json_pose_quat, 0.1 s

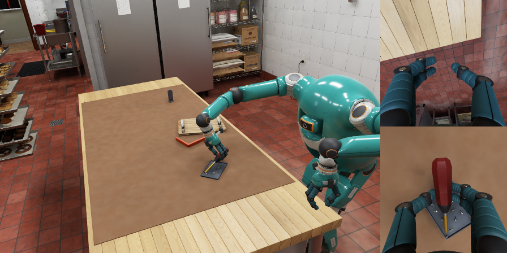R 558 -177 811, -34 6 -94, -35 92 18, 24, tips 0 -21 145, 12 20 146, -12 21 146. L 410 399 893, 0 0 -100, -96 27 0, 29, tips 0 24 145, 12 -22 146, -12 -23 146. Base. Camera 1092 1060 1669, -26 -85 -45, -94 33 -7
{"right": {"position": [0.558, -0.177, 0.811], "rotation": [0.161, 0.191, -0.966, -0.063], "gripper": 0.024, "thumb": [0.000, -0.021, 0.145], "index": [0.012, 0.020, 0.146], "middle": [-0.012, 0.021, 0.146]}, "left": {"position": [0.410, 0.399, 0.893], "rotation": [0.001, -0.603, 0.797, -0.001], "gripper": 0.029, "thumb": [0.000, 0.024, 0.145], "index": [0.012, -0.022, 0.146], "middle": [-0.012, -0.023, 0.146]}, "base": [0.000, 0.000, 0.000]}

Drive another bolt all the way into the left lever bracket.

{"right": {"position": [0.559, -0.178, 0.811], "rotation": [0.177, 0.174, -0.958, -0.142], "gripper": 0.010, "thumb": [0.000, 0.001, 0.135], "index": [0.012, 0.002, 0.138], "middle": [-0.012, 0.004, 0.140]}, "left": {"position": [0.410, 0.398, 0.893], "rotation": [0.000, -0.604, 0.797, -0.002], "index": [0.012, -0.023, 0.146]}}
